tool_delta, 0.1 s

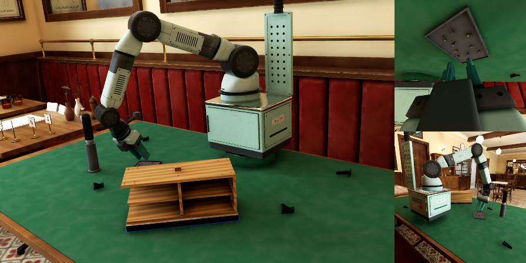R -247 512 1398, 40 84 37, -80 12 59, 29. Camera 573, -2 30 95, 100 8 0

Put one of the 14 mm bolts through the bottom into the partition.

R494505506513481518499
